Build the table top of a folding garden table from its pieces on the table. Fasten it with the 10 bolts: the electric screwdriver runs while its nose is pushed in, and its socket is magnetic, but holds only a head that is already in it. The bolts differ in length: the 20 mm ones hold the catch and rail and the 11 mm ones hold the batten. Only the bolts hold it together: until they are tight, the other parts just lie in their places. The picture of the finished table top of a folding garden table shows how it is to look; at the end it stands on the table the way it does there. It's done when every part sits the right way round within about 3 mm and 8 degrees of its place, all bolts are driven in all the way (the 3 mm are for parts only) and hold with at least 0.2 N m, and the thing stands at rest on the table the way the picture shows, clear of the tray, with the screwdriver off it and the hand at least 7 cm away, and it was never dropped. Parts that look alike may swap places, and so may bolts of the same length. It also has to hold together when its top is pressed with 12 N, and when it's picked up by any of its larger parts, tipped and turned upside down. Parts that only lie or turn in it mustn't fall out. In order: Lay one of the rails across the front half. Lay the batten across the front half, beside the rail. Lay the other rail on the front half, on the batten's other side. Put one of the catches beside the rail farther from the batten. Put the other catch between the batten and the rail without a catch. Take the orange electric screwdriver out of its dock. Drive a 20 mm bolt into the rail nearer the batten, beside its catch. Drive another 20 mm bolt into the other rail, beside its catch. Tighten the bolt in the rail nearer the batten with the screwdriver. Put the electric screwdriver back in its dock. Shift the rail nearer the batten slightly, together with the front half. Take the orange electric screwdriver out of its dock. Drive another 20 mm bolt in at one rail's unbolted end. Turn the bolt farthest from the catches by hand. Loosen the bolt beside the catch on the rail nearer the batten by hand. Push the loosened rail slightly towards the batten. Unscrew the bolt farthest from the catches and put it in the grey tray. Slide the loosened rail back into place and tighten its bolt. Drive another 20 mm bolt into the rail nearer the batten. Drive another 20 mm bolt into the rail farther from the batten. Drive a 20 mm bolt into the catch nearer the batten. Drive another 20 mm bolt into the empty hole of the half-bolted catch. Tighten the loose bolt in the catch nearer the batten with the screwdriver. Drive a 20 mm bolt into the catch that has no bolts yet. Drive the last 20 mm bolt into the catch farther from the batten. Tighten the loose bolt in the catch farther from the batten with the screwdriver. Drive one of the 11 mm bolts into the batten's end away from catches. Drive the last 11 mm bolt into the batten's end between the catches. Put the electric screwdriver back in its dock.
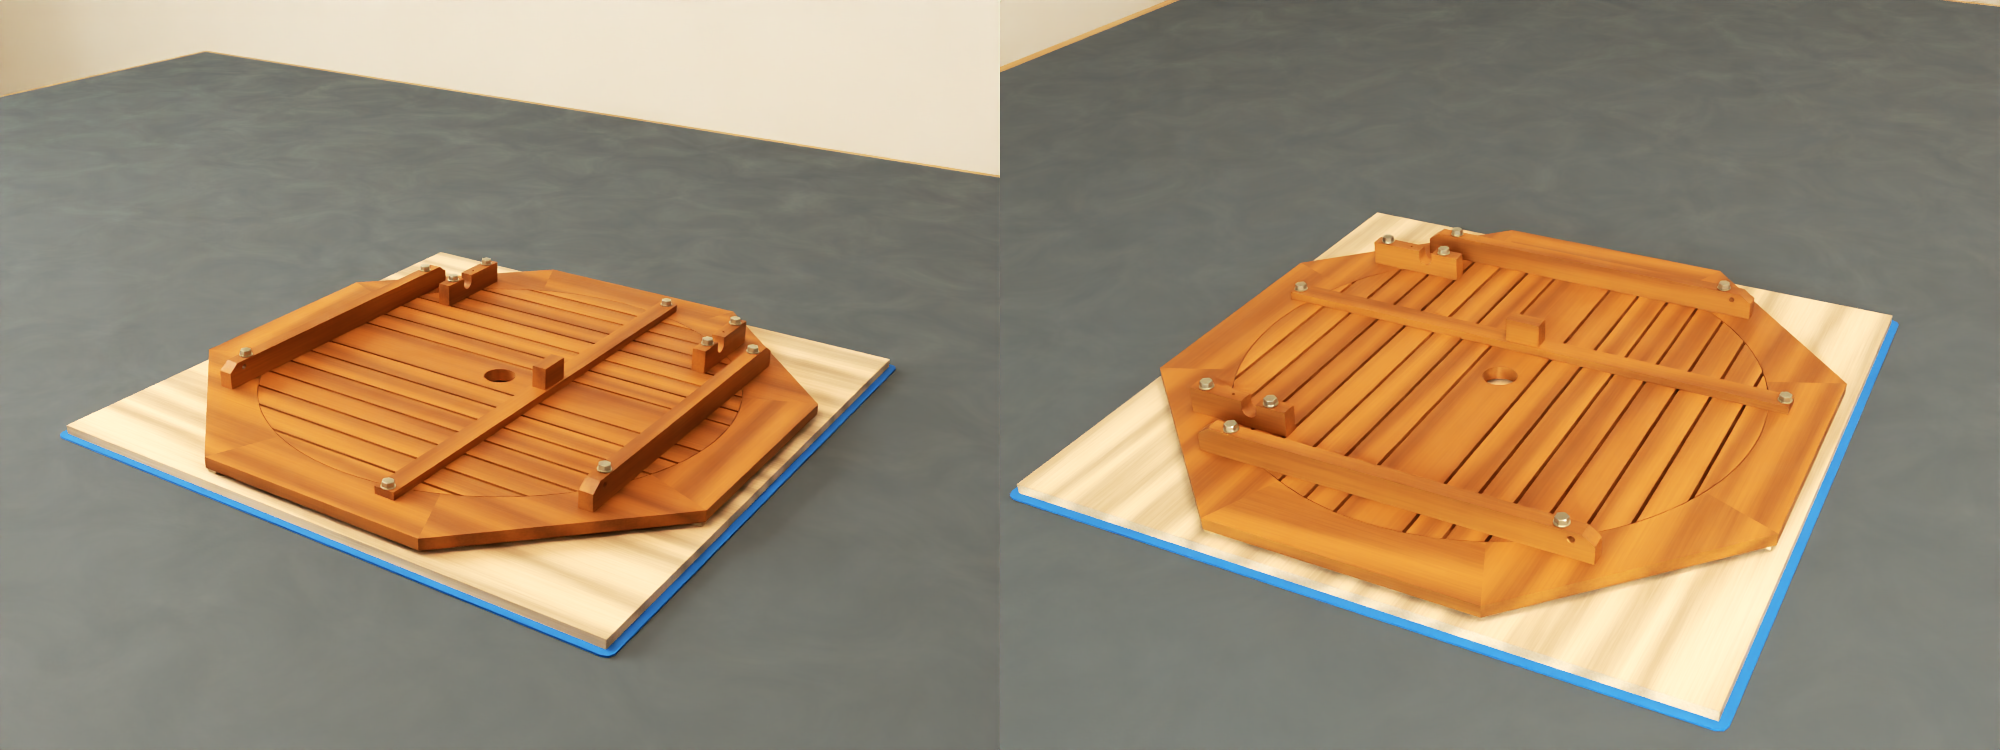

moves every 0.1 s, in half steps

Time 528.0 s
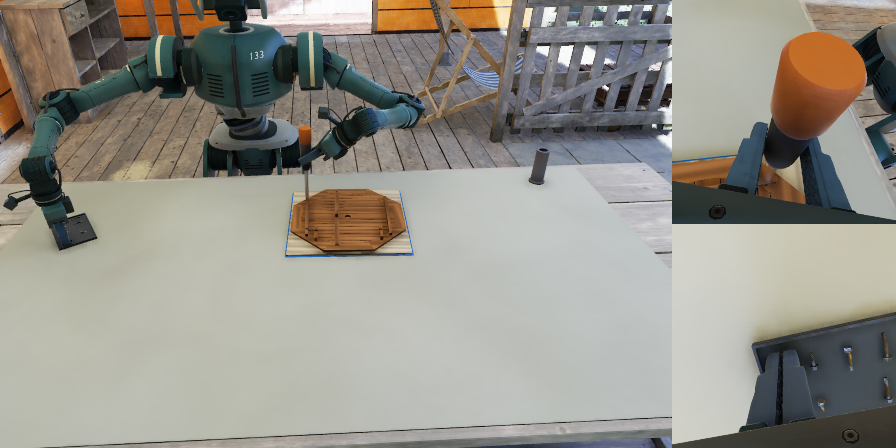C535 R318702526500600500444500583002e303636598 L475663569424560524530500595029e553650621

L496508502
hold
L496508500
L496508498
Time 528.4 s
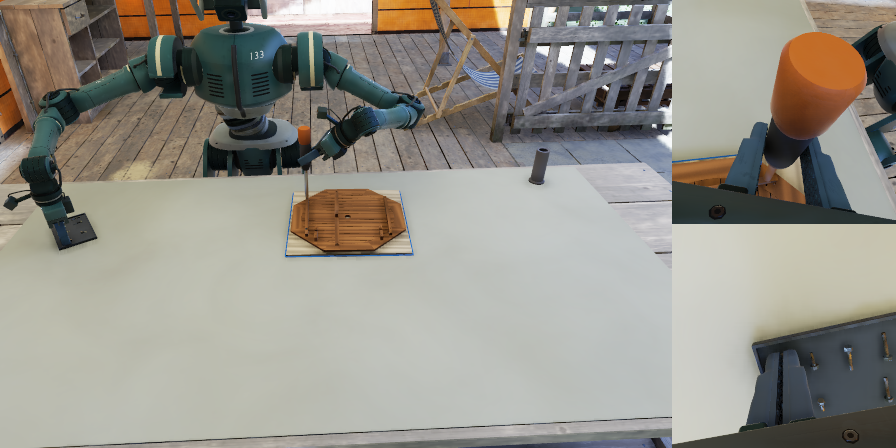C535 R318702526500600500444500583002e303636598 L475663569424561524530500595029e553651620

L498508496
hold
L500508496
L500508498
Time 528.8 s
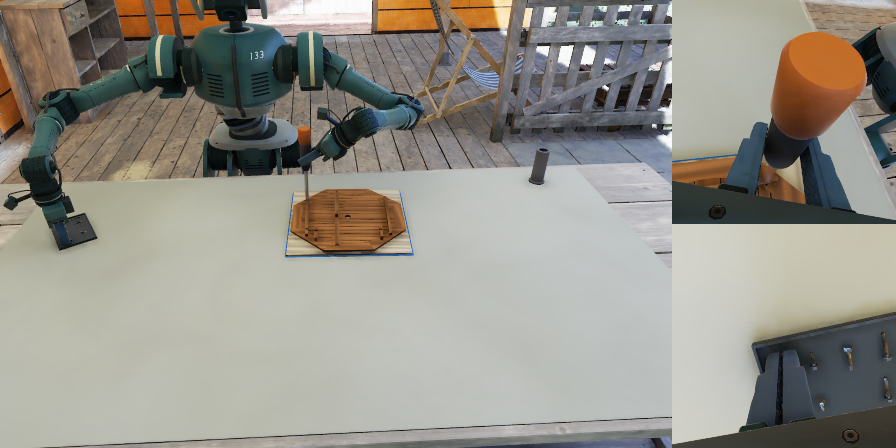C535 R318702526500600500444500583002e303636598 L475663569424560525530498595029e552651620

L500508502
hold
L500508502
hold
